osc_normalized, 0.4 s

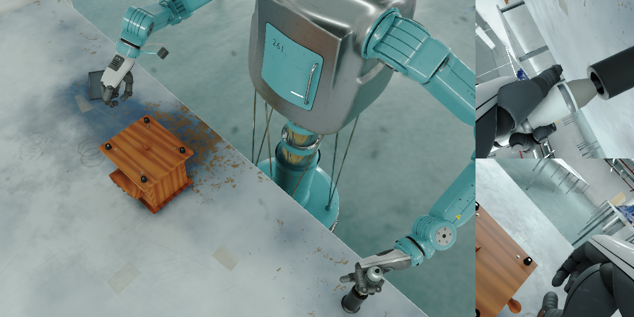R 516 -268 238, 16 3 -99, 97 18 16, 3, tips 18 34 107, 18 60 108, 6 43 74. L 424 525 157, 81 45 -37, -50 86 -4, 0, tips 66 -95 79, 21 -30 73, 5 -30 60. Base. Camera 807 525 1042, -41 -43 -80, -74 68 1

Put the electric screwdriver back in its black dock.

[0.000, 0.000, 0.000, 0.000, 0.000, 0.000, 0.92, 0.000, 0.000, 0.000, 0.000, 0.000, 0.000, 0.000, 0.000, 0.000, 0.000, -0.003, -0.023, 0.000, 0.000, 0.000, 1.00, 0.000, 0.000, 0.000, 0.000, 0.000, 0.000, 0.000, 0.000, 0.000, 0.000, 0.000, 0.000]
